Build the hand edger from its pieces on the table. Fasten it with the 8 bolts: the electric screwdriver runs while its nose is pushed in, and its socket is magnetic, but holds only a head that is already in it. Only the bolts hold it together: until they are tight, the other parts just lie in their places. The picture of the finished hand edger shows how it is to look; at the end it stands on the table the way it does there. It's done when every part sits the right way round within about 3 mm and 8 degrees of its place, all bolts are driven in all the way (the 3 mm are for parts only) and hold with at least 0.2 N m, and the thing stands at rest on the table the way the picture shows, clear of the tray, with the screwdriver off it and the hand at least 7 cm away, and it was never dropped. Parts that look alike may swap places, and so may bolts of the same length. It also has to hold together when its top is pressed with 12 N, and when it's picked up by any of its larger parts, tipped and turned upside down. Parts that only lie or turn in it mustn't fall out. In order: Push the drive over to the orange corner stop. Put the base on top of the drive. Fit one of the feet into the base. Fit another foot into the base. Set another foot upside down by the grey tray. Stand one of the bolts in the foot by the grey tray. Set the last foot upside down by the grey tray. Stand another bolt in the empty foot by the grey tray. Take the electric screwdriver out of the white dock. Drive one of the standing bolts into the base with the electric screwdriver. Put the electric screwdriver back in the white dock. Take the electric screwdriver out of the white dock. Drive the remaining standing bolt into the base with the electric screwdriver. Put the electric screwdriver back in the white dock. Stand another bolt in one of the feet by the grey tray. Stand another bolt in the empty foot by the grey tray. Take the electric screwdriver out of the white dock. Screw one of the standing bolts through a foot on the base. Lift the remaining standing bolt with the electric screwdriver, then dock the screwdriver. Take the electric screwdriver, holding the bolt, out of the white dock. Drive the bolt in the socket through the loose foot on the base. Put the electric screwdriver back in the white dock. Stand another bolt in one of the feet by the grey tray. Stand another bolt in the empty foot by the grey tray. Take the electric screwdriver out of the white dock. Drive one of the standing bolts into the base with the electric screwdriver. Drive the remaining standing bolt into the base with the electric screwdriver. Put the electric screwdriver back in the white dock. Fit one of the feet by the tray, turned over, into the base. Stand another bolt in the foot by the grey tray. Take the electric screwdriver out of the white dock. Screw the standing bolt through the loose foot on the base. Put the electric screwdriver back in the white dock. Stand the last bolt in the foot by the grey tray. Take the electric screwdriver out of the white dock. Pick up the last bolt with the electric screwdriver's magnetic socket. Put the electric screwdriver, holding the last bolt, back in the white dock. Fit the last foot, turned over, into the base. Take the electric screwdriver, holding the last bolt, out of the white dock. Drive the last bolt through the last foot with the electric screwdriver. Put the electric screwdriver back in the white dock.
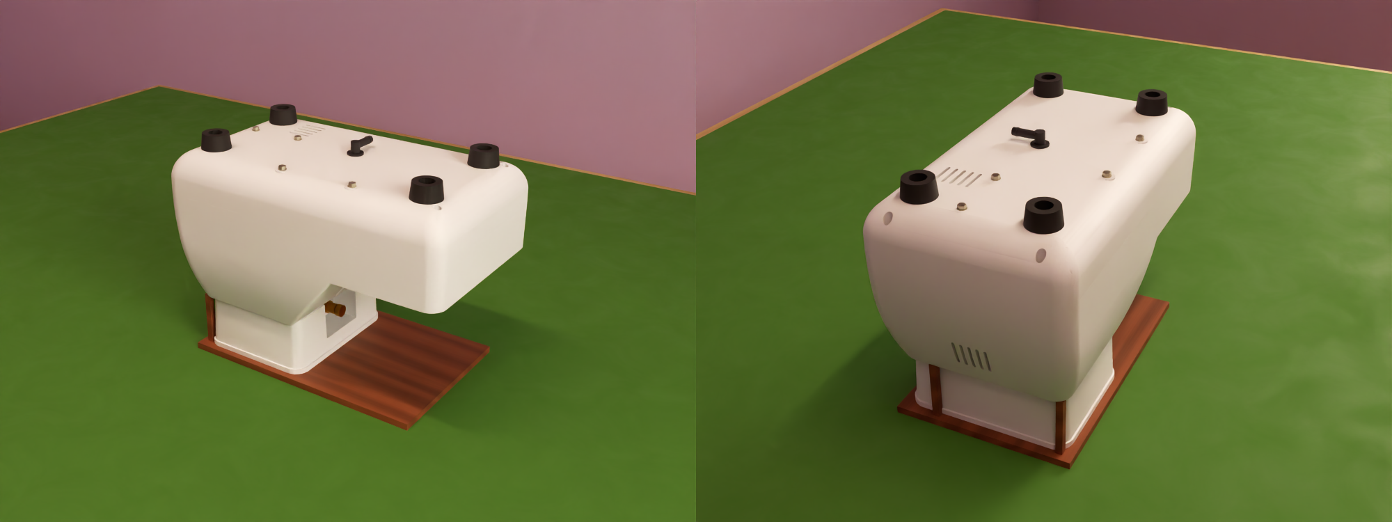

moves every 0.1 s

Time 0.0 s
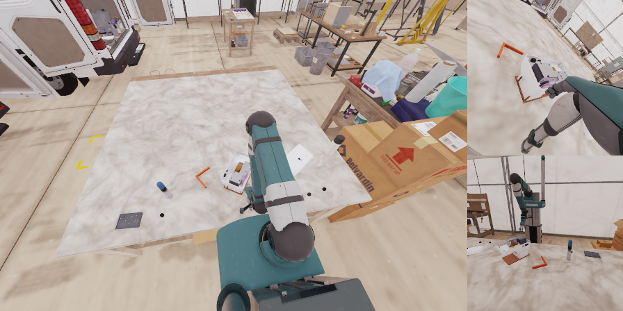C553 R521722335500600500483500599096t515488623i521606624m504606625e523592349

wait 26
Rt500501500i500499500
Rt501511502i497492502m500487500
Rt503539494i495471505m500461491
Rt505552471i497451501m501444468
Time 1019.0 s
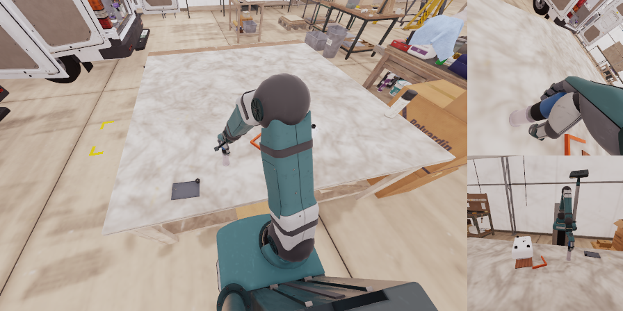C553 R489667384509599495455509589054t515512624i524580626m506582625e521543310

Rt500505500m500496500
R500501500t501505500i500496500
Rt501514499i499492499m500494499
Rt501519497i499490498m500491498
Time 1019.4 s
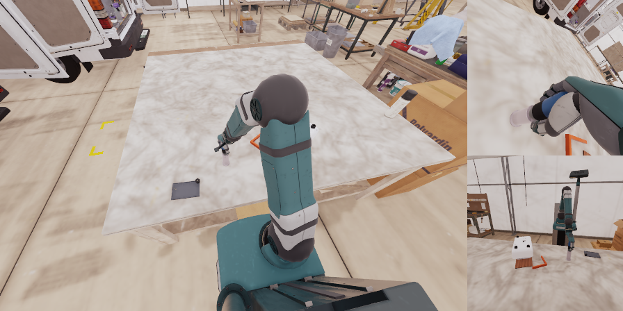C553 R488668384509599495455509589038t516522624i523574625m506576625e520544311

Rt500502500i500495500m500496500
R500500500t499495501i501502501m500497501
R500501500t500497501m500502501
R500503500t500503500i500499500m500499500
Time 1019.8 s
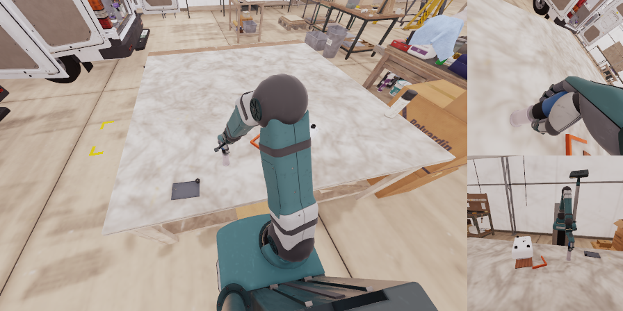C553 R488668384509599495455509589037t515521624i524574626m506573625e520544311

R500503500t500506499i499497499m500498499
R500500500t500506499
Ri500497500m500498500
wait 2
Rt500505500m500498500
R500499500
R500500500i499497499
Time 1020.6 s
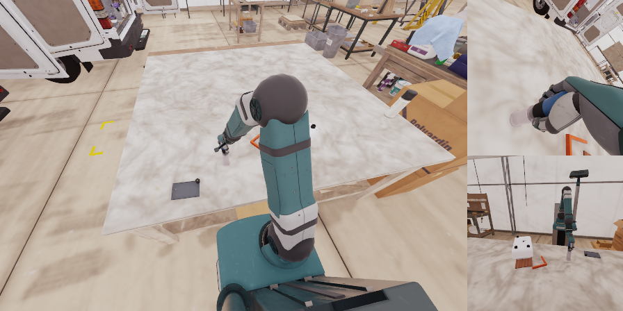C553 R488668384509599495455509589031t515525625i524571625m506571625e520544311

R500501500t501506499i499496499m500497499
R500502500
hold
R500503500
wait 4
Ri500497500
hold
Rt501510498i500495499m500496499
Rt502519495i499491498m500492498
Rt503529490i498486496m500487496
Rt503530489i498486496
Ri498485496m500487495
hold
hold
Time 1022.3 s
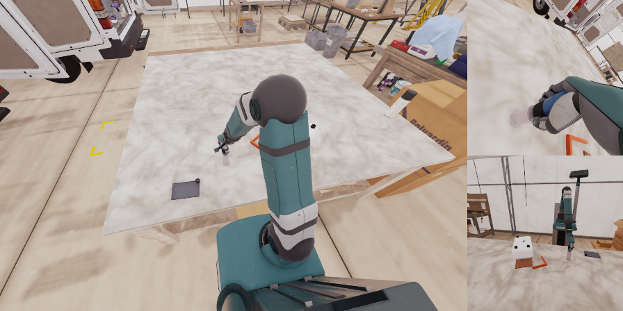C553 R488668384509599495455508589028t515526624i524569625m507569624e520544312

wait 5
R501496500
R501486500
R501474500
R500464499t503529489
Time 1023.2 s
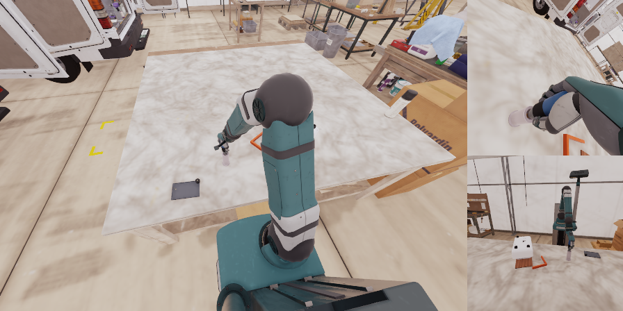C553 R489663383509599495455509589028t515526624i524570625m507569625e522542308

R500459499
R501457499
R498458498500499500500
R492460496500498500500
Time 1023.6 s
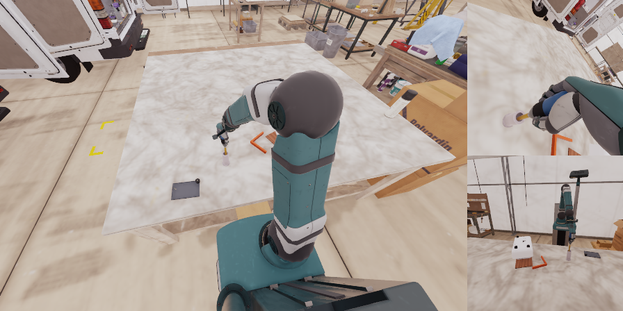C553 R488645383509599496454508589028t516526624i524570625m507569625e526536297

R483465492500496500500
R473470485500494501500
R466481479500492501500
R463498474500491501500
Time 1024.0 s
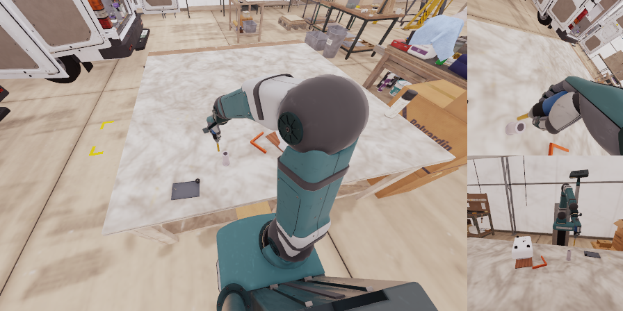C553 R478633377509600497447508584028t516526624i524570625m507569625e527534289

R462514473500491501500
R464523473499492501500
R467528473499492501500
R470529473500492501500
